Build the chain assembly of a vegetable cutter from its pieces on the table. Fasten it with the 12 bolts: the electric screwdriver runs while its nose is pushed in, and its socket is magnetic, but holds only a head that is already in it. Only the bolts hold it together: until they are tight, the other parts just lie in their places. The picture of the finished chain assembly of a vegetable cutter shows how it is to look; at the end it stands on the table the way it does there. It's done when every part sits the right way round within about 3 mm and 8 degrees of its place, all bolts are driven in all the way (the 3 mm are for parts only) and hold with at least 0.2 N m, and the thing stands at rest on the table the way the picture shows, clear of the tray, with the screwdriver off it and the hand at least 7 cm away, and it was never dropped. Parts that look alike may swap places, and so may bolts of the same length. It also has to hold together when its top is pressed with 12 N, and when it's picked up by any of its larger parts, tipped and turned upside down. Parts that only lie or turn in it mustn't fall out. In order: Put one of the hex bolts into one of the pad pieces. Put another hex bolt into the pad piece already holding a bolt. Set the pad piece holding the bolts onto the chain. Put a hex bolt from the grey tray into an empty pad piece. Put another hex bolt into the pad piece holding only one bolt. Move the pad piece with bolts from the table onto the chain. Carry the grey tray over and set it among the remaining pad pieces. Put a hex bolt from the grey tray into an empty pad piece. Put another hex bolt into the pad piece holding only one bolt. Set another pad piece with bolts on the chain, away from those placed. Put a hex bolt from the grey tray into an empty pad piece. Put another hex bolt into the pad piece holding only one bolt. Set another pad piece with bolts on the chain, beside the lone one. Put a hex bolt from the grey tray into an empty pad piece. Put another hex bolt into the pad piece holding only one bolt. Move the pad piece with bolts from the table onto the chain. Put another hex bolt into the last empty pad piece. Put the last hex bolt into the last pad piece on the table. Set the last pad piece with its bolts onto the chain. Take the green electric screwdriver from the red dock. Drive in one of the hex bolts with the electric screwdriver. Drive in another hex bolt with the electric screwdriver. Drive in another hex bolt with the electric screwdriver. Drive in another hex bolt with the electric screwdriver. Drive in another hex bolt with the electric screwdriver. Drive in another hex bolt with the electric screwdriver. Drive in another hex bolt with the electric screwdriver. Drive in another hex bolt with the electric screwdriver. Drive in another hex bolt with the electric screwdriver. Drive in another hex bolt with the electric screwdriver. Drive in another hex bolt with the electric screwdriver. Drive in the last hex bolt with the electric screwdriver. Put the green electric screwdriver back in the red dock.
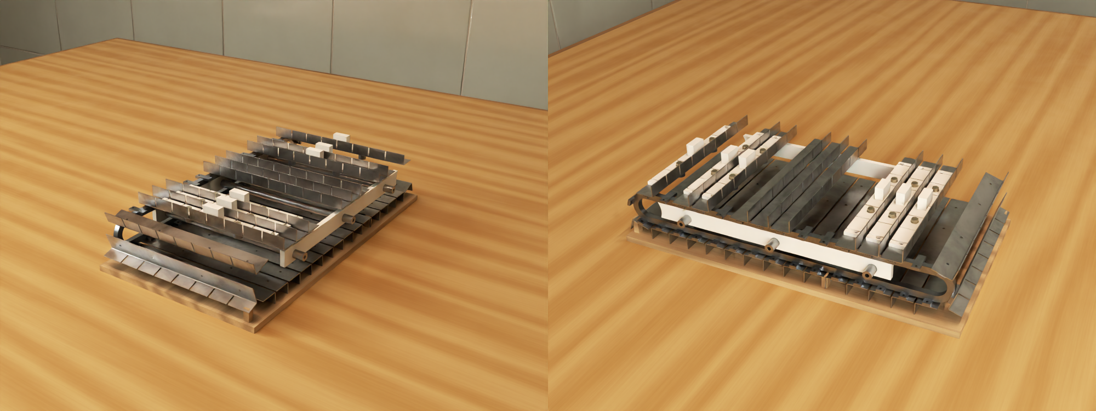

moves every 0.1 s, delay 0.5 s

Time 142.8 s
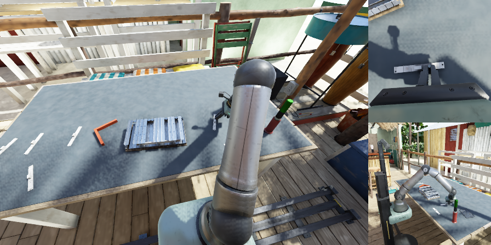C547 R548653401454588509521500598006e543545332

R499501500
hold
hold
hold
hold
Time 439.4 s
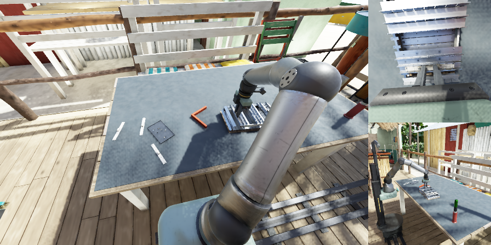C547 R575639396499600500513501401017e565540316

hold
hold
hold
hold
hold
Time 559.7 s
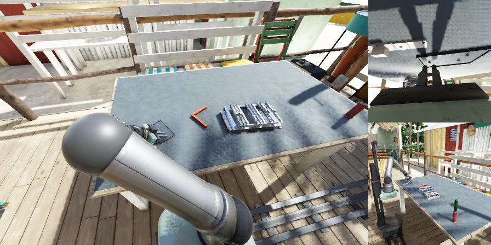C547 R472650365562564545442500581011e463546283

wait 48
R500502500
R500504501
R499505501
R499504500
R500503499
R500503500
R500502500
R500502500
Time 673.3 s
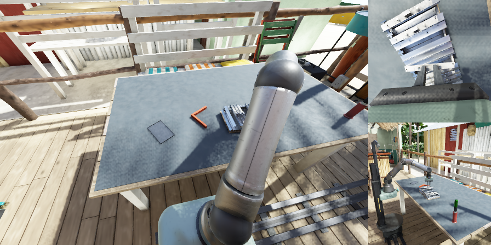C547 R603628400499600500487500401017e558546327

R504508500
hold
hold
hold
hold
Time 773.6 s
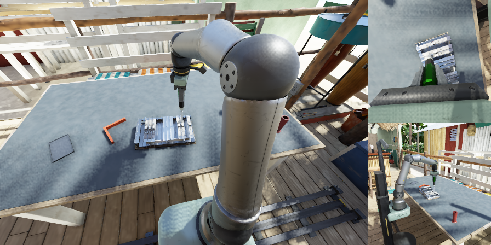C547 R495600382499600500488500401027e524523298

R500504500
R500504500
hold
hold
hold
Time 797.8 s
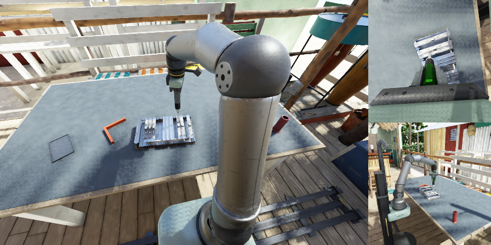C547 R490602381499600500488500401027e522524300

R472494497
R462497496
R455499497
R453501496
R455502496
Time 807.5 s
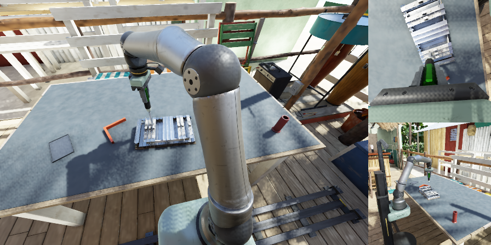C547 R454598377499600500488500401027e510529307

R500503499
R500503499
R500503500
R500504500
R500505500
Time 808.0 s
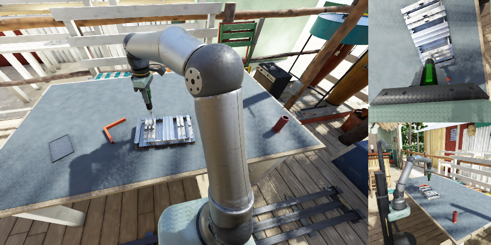C547 R456600377499600500488500401027e511529307

R500505500
hold
hold
R500504500
hold
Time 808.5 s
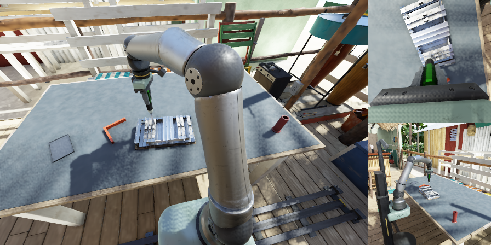C547 R456601377499600500488500401027e511529307

hold
R500505500
hold
hold
hold
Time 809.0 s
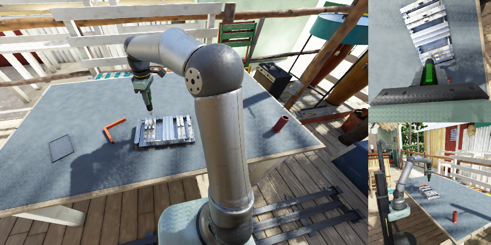C547 R456601377499600500488500401027e511529307

hold
hold
R500505500
hold
hold
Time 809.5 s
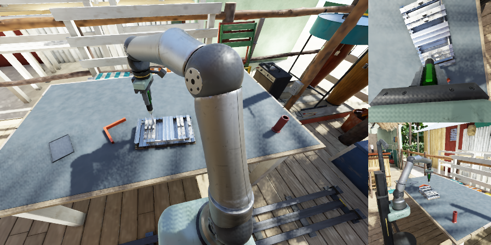C547 R456602377499600500488500401027e511529307

hold
hold
R500505500
hold
hold
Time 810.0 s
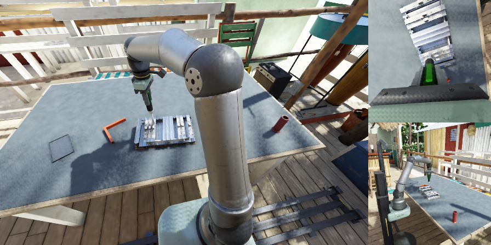C547 R456602377499600500488500401027e511529307

hold
hold
hold
hold
hold
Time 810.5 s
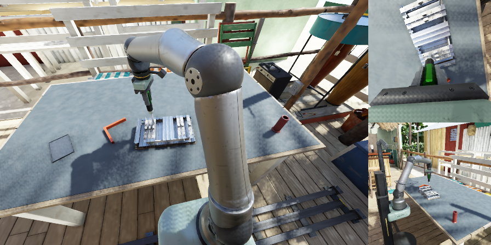C547 R456602377499600500488500401027e511529307

hold
hold
hold
R500505500
hold
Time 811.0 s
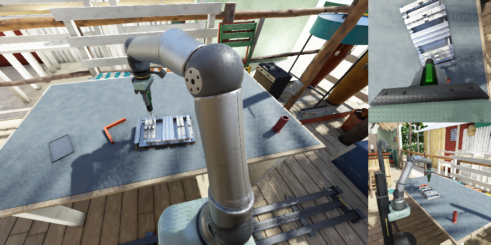C547 R456602377499600500488500401027e511529307

hold
hold
hold
hold
hold
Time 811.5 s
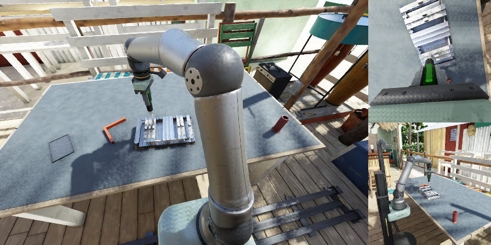C547 R456602377499600500489500401027e511529307

hold
hold
hold
hold
hold
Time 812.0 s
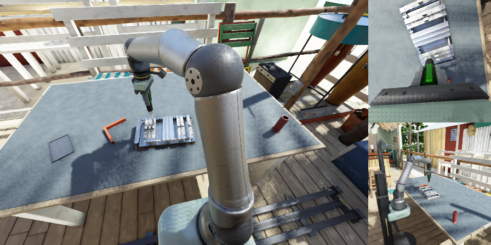C547 R456602377499600500488500401027e511529307

hold
hold
hold
hold
hold
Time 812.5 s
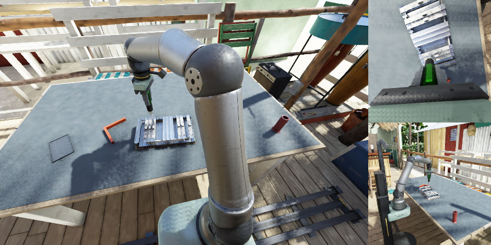C547 R456602377499600500488500401027e511529307

hold
hold
hold
hold
hold
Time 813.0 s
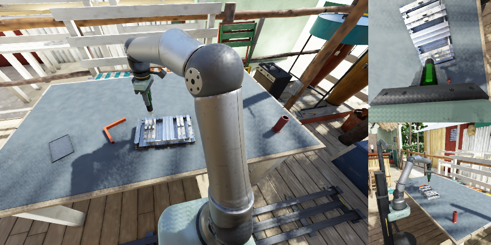C547 R456602377499600500488500401027e511529307

hold
hold
hold
hold
hold
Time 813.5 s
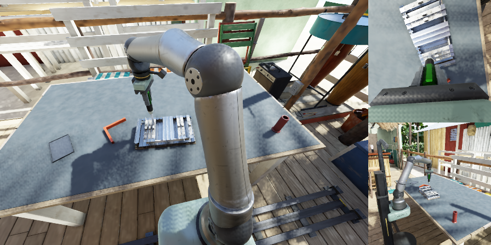C547 R456602377499600500488500401027e511529307

hold
hold
hold
hold
hold
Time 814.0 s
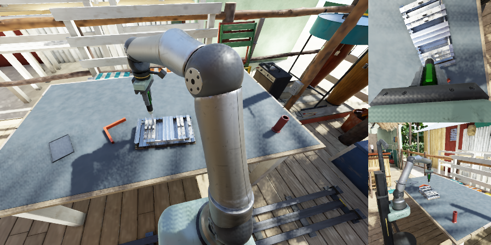C547 R456602377499600500488500401027e511529307

hold
hold
hold
hold
hold
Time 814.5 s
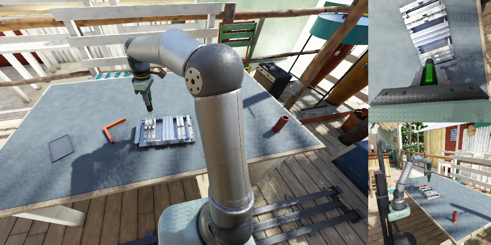C547 R456602377499600500488500401027e511529307

hold
hold
hold
hold
hold
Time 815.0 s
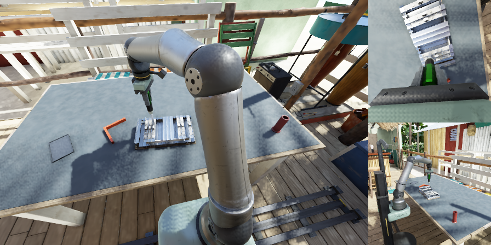C547 R456602377499600500488500401027e511529307

hold
hold
hold
hold
hold
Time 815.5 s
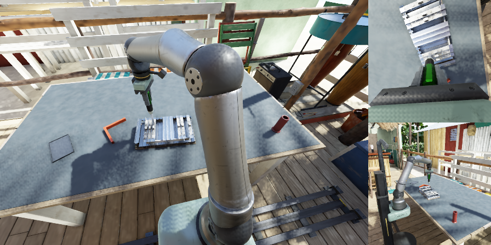C547 R456602377499600500488500401027e511529307

hold
hold
hold
hold
hold
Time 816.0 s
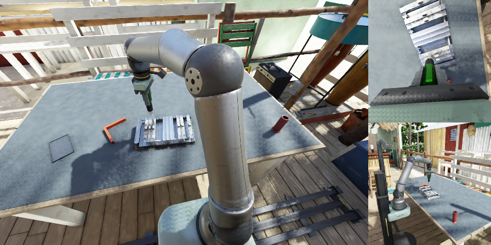C547 R456602377499600500488500401027e511529307

hold
hold
hold
hold
hold
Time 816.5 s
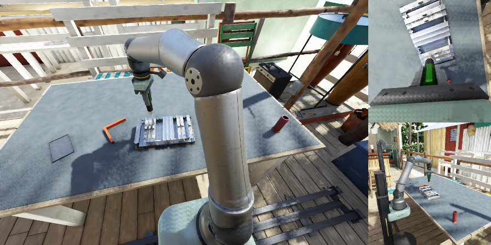C547 R456602377499600500488500401027e511529307

hold
hold
hold
hold
hold
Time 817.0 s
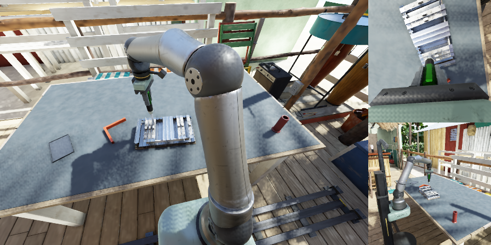C547 R456602377499600500488500401027e511529307

hold
hold
hold
hold
hold
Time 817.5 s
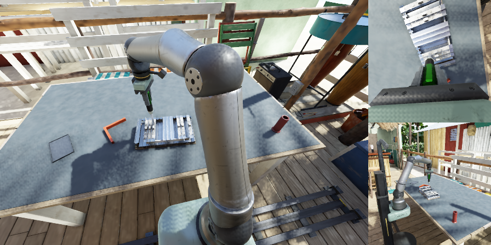C547 R456602377499600500488500401027e511529307

hold
hold
hold
hold
hold
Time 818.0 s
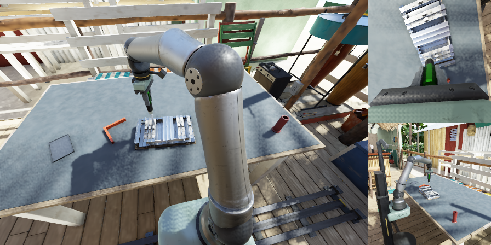C547 R456602377499600500488500401027e511529307

hold
hold
hold
hold
hold
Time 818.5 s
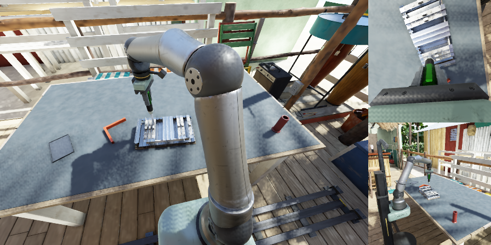C547 R456602377499600500488500401027e511529307

hold
hold
hold
hold
hold
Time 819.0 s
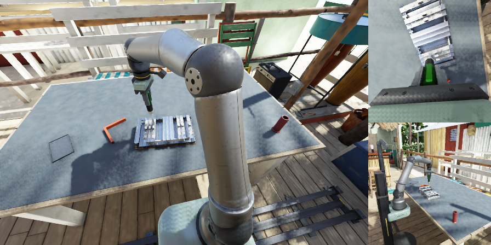C547 R456602377499600500488500401027e511529307

hold
hold
hold
hold
hold
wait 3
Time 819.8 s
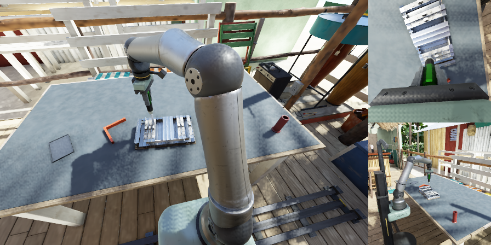C547 R456602377499600500488500401027e511529307

hold
hold
hold
hold
hold
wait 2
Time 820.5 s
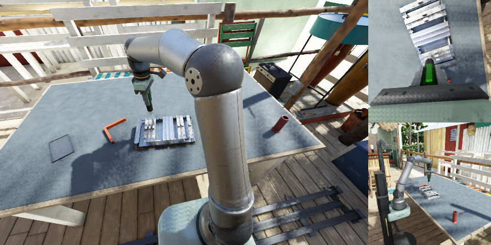C547 R456602377499600500488500401027e511529307

hold
hold
hold
hold
hold
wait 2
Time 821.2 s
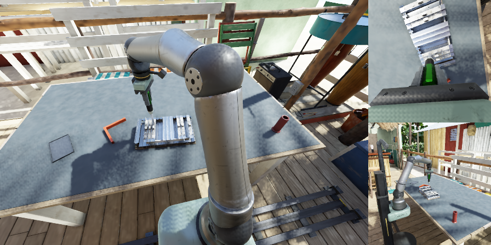C547 R456602377499600500488500401027e511529307

hold
hold
hold
hold
hold
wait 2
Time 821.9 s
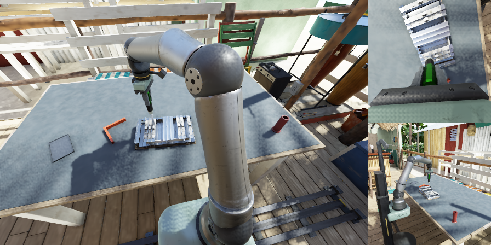C547 R456602377499600500488500401027e511529307

hold
hold
hold
hold
hold
hold
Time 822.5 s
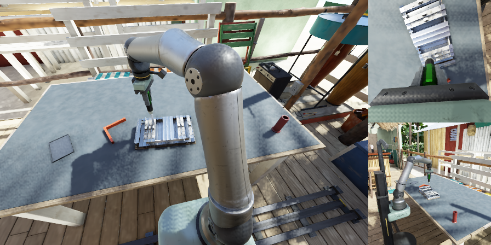C547 R456602377499600500488500401027e511529307

hold
hold
hold
hold
hold
hold
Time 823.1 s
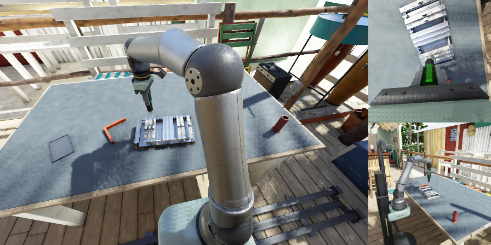C547 R456602377499600500488500401027e511529307

hold
hold
hold
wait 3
R500503500
R500499501
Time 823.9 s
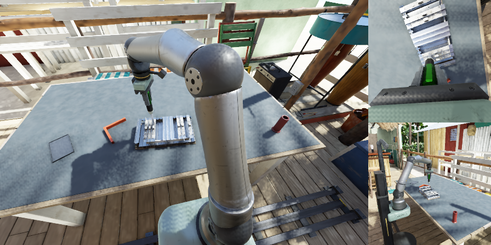C547 R456602377499600500488500401027e511529307

R500494500
R500490499
R501485495
R502490486
R503496476
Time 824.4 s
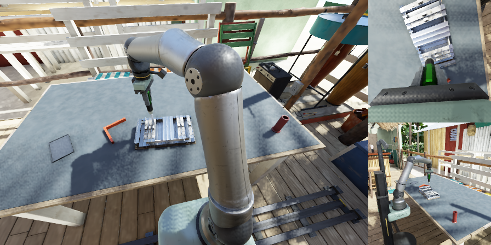C547 R456602377499600500488500401027e511529307

R504498470
R504501473
R502504482
R500504492
R500504497
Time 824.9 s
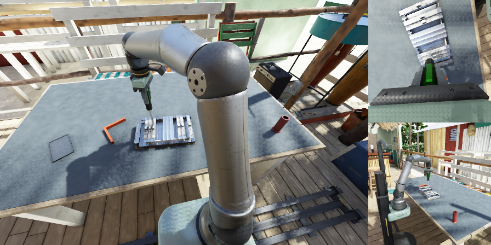C547 R457597371499600500488500401027e513526301

hold
R500501500
R500501501
R500502501
R500503501
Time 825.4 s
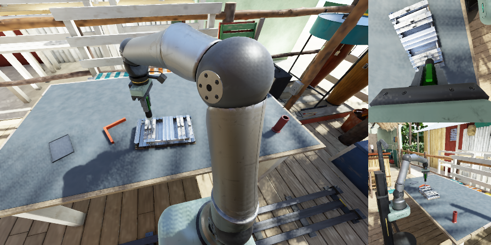C547 R458599363499600500488500401027e515523295

R500503500
R500503500
R500505500
R500505500
hold
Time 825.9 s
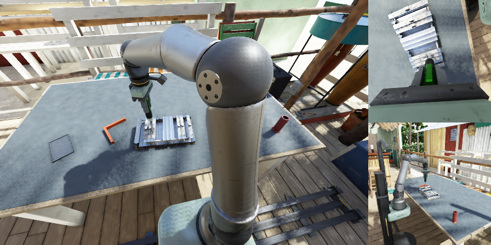C547 R458600363499600500488500401027e515523295

R500504500
hold
R500505500
hold
hold
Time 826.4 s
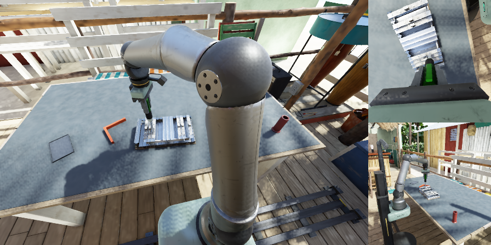C547 R457601363499600500488500401027e514523295

hold
hold
R500504500
hold
hold
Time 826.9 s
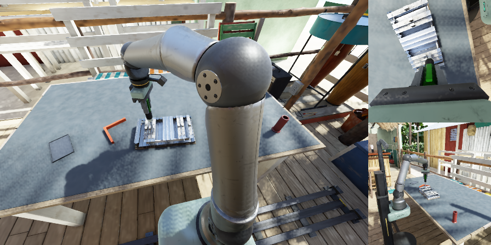C547 R457601363499600500488500401027e514523296

R500505500
hold
hold
hold
hold
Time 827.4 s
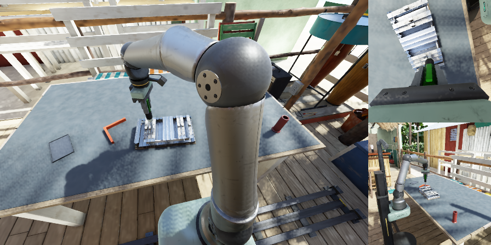C547 R457601363499600500488500401027e514523296

hold
R500505501
hold
hold
R500504500
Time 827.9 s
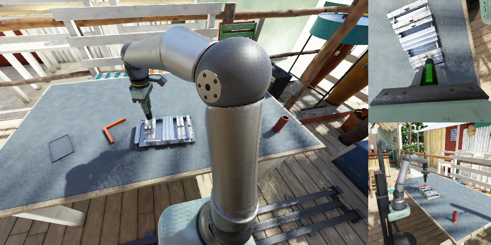C547 R457602363499600500488500401027e514523296

hold
R500505500
hold
hold
hold
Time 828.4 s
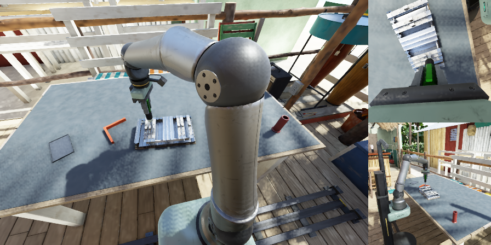C547 R457602363499600500488500401027e514523296

R501505500
hold
hold
hold
hold
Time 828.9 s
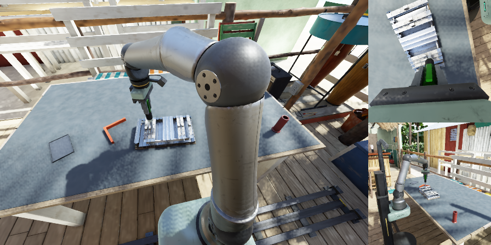C547 R457602363499600500488500401027e514523296

hold
hold
hold
hold
hold
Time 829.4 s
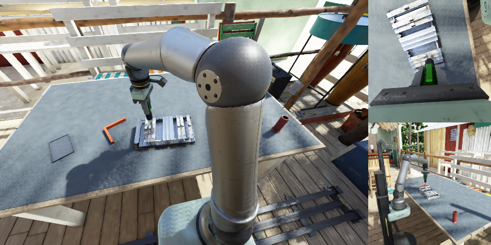C547 R458602363499600500489500401027e514523296

hold
hold
hold
hold
hold
